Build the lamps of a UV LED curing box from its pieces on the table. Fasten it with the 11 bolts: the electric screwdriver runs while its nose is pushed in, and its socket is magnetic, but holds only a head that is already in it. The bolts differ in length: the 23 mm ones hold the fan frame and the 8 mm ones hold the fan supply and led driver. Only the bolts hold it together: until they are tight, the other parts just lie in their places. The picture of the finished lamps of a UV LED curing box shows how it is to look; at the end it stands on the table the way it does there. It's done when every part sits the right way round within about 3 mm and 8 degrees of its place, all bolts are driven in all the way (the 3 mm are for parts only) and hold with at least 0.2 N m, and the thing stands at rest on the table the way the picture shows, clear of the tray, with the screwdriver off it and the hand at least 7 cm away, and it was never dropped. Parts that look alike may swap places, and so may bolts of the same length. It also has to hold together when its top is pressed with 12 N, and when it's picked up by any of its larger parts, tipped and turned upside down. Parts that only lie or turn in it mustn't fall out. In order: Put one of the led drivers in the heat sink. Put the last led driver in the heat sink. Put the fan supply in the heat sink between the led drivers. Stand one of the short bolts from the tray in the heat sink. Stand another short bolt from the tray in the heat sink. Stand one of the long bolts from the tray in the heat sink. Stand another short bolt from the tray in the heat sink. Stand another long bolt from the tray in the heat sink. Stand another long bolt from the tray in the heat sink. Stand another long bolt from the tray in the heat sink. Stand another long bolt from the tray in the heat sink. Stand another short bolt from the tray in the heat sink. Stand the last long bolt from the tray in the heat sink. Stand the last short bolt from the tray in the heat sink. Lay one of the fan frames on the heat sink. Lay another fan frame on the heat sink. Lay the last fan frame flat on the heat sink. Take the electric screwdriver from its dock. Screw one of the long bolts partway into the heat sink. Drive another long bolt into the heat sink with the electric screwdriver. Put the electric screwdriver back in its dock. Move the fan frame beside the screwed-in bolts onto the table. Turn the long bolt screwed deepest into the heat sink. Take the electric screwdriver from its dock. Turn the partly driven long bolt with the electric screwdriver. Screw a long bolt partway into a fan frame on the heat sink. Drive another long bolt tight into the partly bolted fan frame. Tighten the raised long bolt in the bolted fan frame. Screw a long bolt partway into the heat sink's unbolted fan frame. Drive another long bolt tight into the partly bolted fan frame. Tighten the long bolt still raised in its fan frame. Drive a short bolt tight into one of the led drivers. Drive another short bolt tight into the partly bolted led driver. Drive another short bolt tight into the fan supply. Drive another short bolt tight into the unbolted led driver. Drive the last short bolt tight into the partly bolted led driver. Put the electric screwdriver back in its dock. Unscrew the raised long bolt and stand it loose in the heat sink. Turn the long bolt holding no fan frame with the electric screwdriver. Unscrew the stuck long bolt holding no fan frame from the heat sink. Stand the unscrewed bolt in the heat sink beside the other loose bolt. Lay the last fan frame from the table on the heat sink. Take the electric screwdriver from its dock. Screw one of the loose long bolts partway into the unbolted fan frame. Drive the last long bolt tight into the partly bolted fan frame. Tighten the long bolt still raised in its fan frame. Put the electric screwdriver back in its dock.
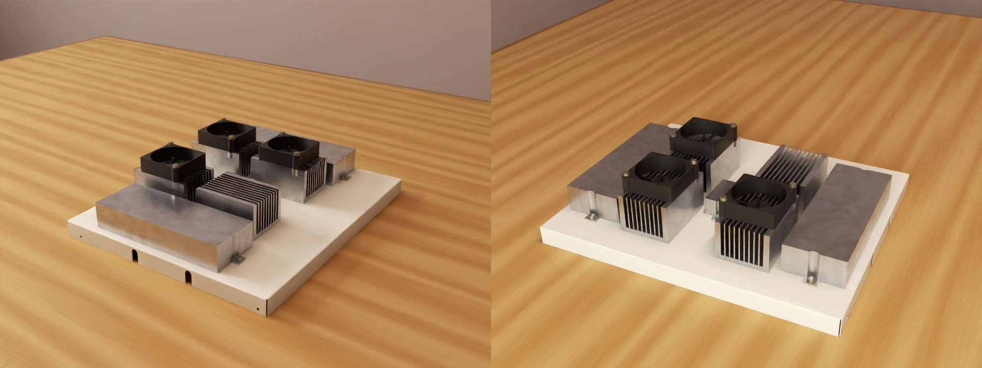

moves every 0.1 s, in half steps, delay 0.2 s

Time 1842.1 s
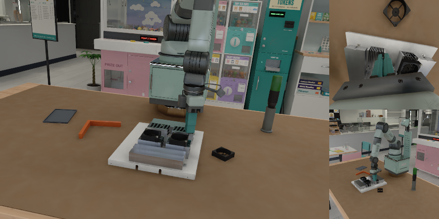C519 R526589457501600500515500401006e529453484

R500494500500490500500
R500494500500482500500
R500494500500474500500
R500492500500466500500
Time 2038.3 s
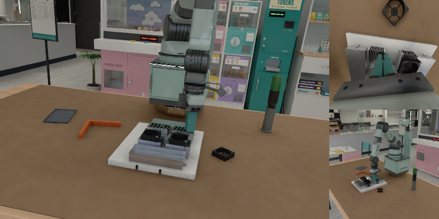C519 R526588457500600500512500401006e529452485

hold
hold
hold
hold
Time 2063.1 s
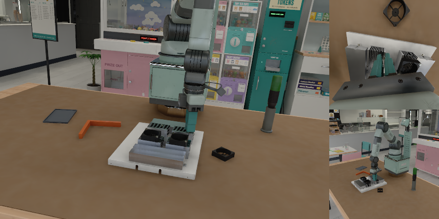C519 R526587457500600499512499401006e529452485

hold
R498500501
hold
R498500501500498500500
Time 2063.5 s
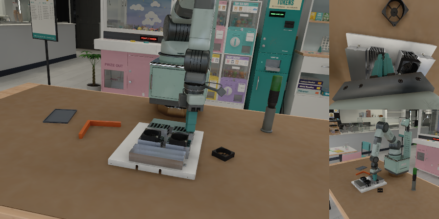C519 R526587457500600499512499401006e529452485

R498500501500496500500
hold
R498500501503498501500
R498500501503498501500
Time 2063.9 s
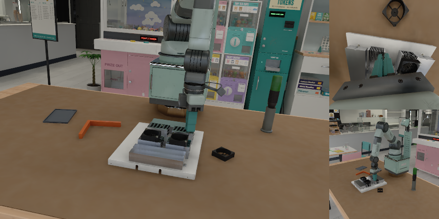C519 R526587457500600499513499401006e529452485

R498500501500496500500
hold
R500500500500498500500
R500500500501498502500
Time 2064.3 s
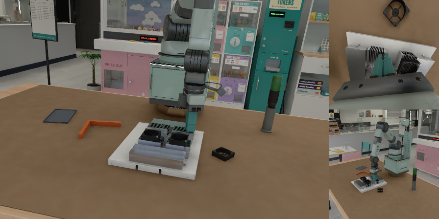C519 R526587457500600499515499401006e529452485

R500500500500496500500
R500500500500496500500
hold
R500502500500498500500
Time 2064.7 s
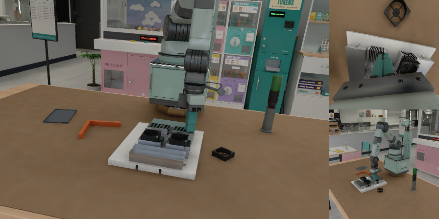C519 R526587457500600500517499401006e529452485

R500502500500496500500
hold
R500500500
R500500500500498500500
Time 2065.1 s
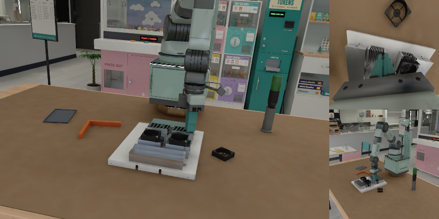C519 R526587457500600500519500402006e529452485

R500500500500496500500
hold
R499500498500498500500
R500500500500498500500
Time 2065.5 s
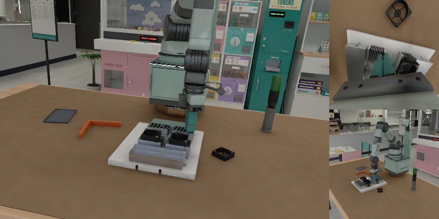C519 R526587457500600500521500402006e529452485

R500500500500496500500
hold
hold
R500500500500498500500
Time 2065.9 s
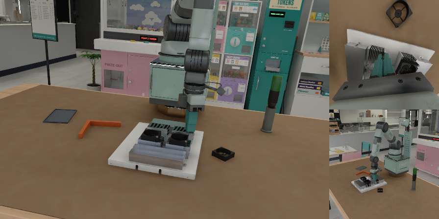C519 R526587457500600500522500403006e529452485

R500500500500496500500
hold
R500500500500496500500
hold
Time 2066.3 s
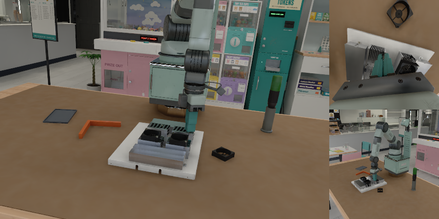C519 R526587457500600500524500403006e528452485

hold
R500500500500498500500
R500502500500496500500
hold
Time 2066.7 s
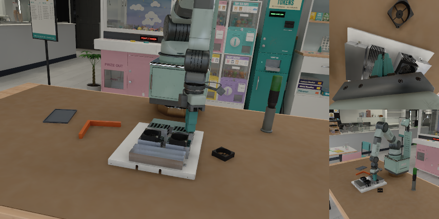C519 R526587457500600500526500403006e528452485

R500502500500498500500
R500502500500498500500
R500502500500496500500
hold
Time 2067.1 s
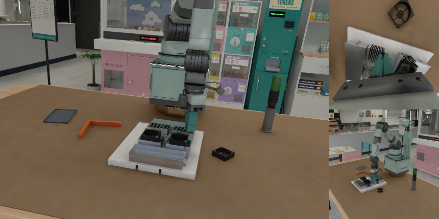C519 R526587457500600500527500404006e528452485

R500500500500498500500
R500500500500498500500
R500500500500496500500
hold
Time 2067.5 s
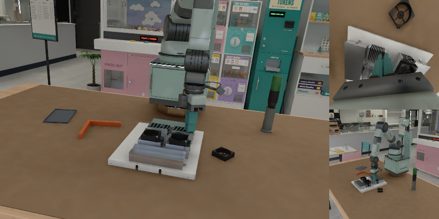C519 R526587457500600500529500404006e528452485

R500500500500496500500
hold
hold
R500500500500498500500
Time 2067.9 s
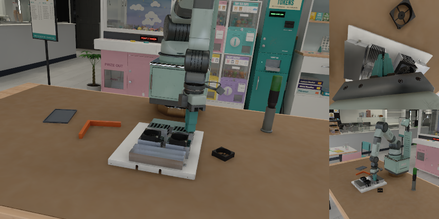C519 R526587457500600500531500405006e528452485

R500500500500496500500
hold
R500500500500498500500
R500500500500498500500
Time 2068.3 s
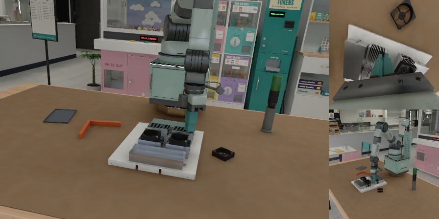C519 R526587457500600500533500406006e528452485

R500500500500496500500
hold
hold
R500500500500498500500
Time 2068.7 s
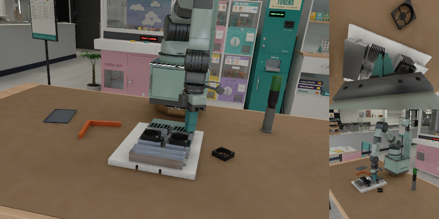C519 R526587457500600500535500406006e527452485

R500500500500496500500
hold
R500500500500496500500
hold
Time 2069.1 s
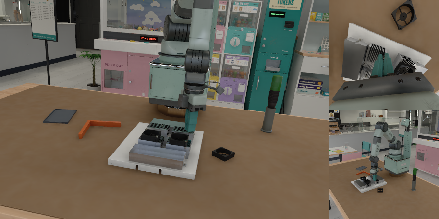C519 R526587457500600500536500407006e527452485

hold
R498502501500498500500
R498502501500496500500
hold
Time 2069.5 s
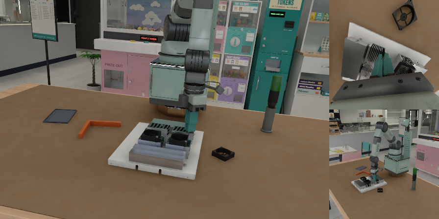C519 R526587457500600500538499407006e527452485

R500502500501498502500
R498502501501498502500
R498502501500498500500
R498502501500498500500
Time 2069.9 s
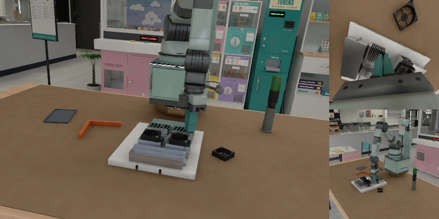C519 R526588457500600500540500408006e527452485

R498500501500496500500
hold
hold
R500500500502498499500
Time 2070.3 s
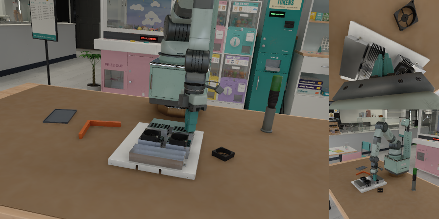C519 R526588457500600499542499409006e527452485

R500500500502496499500
hold
hold
R500500500500500500500
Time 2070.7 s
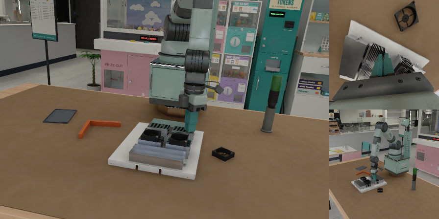C519 R526588457501600500543500410006e527452485

hold
hold
hold
hold
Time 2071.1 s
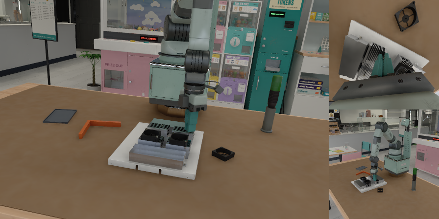C519 R526588457501600500543500410006e527452485

R500500500500498500500
hold
R500500500500498500514
R500500500500498500504
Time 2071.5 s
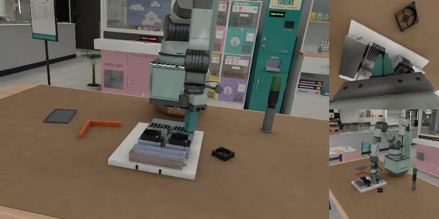C519 R526588457501600500544500410006e527452485

hold
R500500500500508500500
R500500500500520500500
R500502500500532500500
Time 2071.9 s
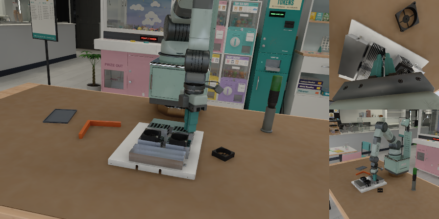C519 R526588457501600500543500410010e527452485

R500502500500540500500
R500500500500538500500
R500498500500530500500
R500500500500518500500
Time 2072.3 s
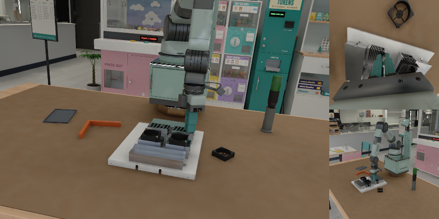C519 R526588457500600500519500402010e529452485

hold
R500500500
hold
hold
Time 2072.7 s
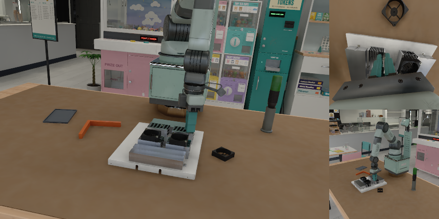C519 R526588457500600500511500401010e529452485

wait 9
R500500500500500500490
hold
hold
hold
hold
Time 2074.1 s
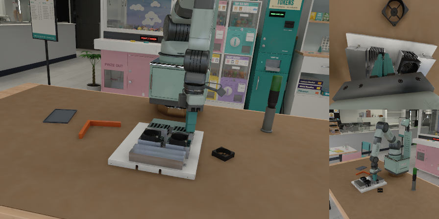C519 R526588457500600500511500401006e529452485

R500500500500496500500
R500500500500490500500
R500500500500484500500
R500500500500484500500
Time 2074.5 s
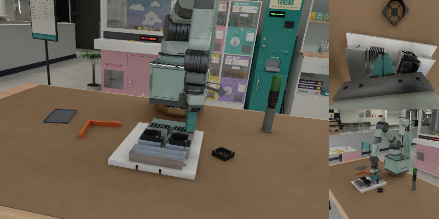C519 R526588457500600500514500401006e529452485

R500500500500484500500
R500500500500484500514
R500500500500488500504
hold
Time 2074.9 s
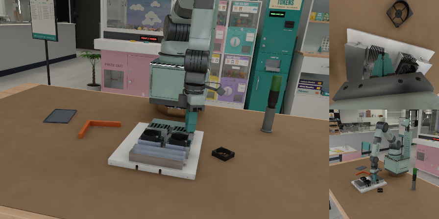C519 R526588457500600500526500403012e528452485

R500500500500500500500
R500500500500506500500
R500500500500514500500
R500500500500520500500
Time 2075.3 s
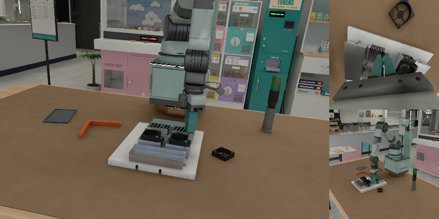C519 R526588457500600500527500404010e528452485

R500500500500520500500
R500500500500516500490
R500500500500512500500
hold
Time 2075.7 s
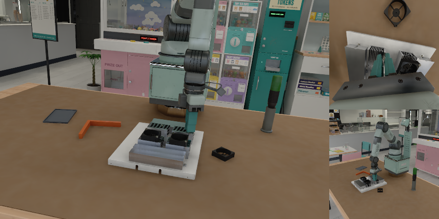C519 R526588457500600500514500401010e529452485

R500500500500498500500
R500500500500490500500
R500500500500484500500
R500500500500482500500
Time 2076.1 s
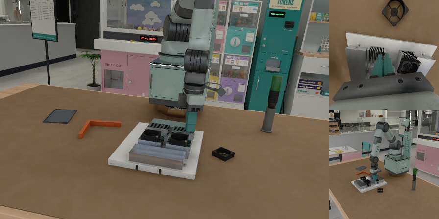C519 R526588457500600500514500401006e529452485

R500500500500484500500
R500500500500484500514
R500500500500488500504
hold
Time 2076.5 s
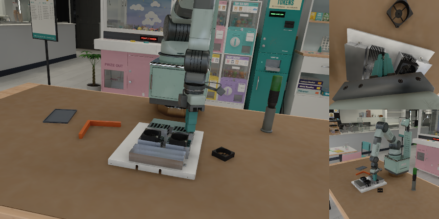C519 R526588457500600500526499403006e528452485

R500500500500502500500
R500500500500508500500
R500500500500514500500
R500500500500520500500
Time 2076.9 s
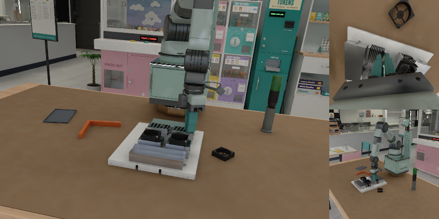C519 R526588457500600500526499403010e528452485

R500500500500520500500
R500500500500516500490
R500500500500510500500
hold
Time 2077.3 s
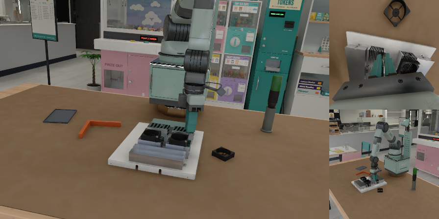C519 R526588457500600499513499401010e529452485

R500500500500496500500
R500500500501490502500
R500500500500486500500
R499500498500484500500
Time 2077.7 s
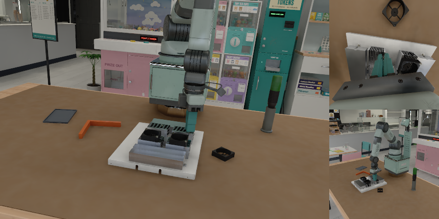C519 R526588457500600500515500401006e530452485

R499500498500482500500
R499500498500484500514
R499500498500488500504
hold
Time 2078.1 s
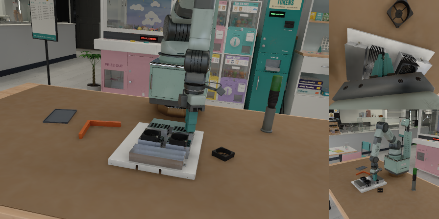C519 R526588457500600500526500403006e529452485

R500500500500502500500
R501500502500508500500
R501500502500514500500
R500500500500520500500
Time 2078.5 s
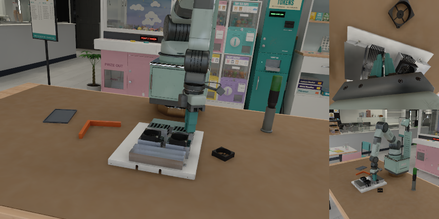C519 R526588456500600500526500403010e529452485

R500500500500520500500
R500500500500516500490
R500500500500510500500
hold
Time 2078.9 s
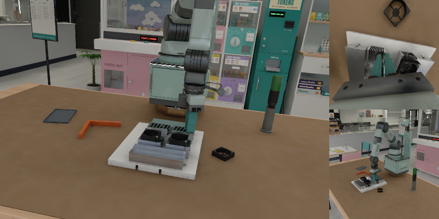C519 R526588456500600500514500401010e530452485

R500500500500498500500
R500500500500490500500
R500500500500484500500
R500500500500484500500
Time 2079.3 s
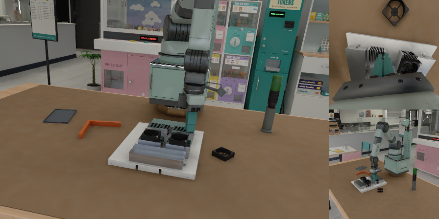C519 R526588457500600500515500401006e530452485

R500500500500484500500
R500500500500484500515
R500500500500488500504
hold
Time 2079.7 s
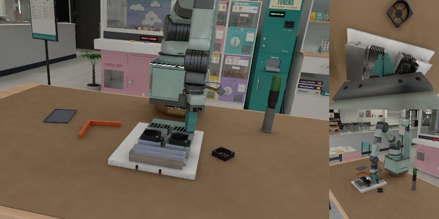C519 R526588457500600500526500403006e529452485

R500500500500502500500
R500500500500508500500
R500500500500514500500e497500499
R500500500500520500500
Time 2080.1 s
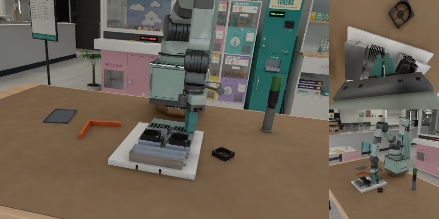C519 R526588457500600500526500403010e528452485

R500500500500520500500
R500500500500514500490
R500500500500508500500
R500500500500504500500
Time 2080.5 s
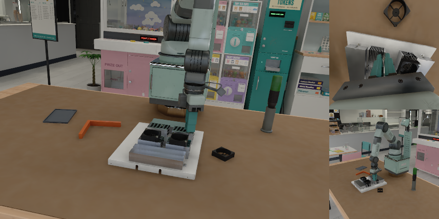C519 R526588457500600500514500401010e529452485

R500500500500498500500
R500500500500492500500
R500500500500486500500
R500500500500484500500
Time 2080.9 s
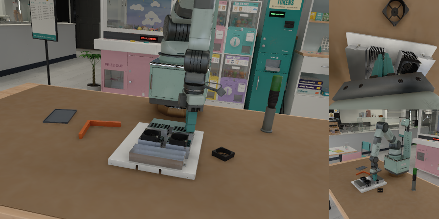C519 R526588457500600500515500401006e529452485

R500500500500484500500
R500500500500484500514
R500500500500488500504
hold
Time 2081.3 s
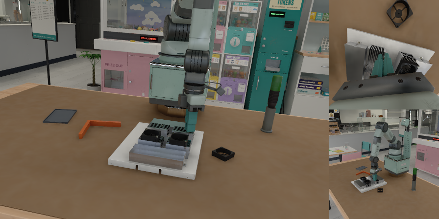C519 R526588457500600500526500403007e528452485

R500500500500500500500
R500500500500506500500
R500500500500514500500
R500500500500522500500
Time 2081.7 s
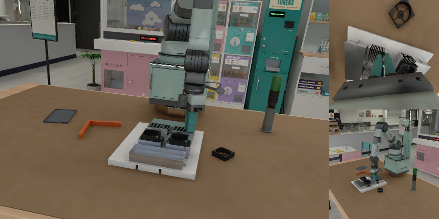C519 R526588457500600500527500404010e528452485

R500500500500520500500
R501500502500516500500
R501500502500510500500
R500500500
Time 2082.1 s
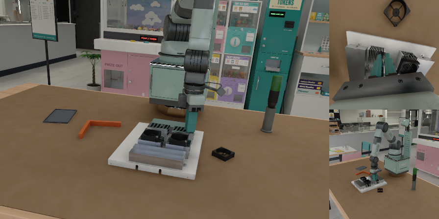C519 R526588457500600500514500401010e529452485

hold
hold
hold
R500500500500500500490
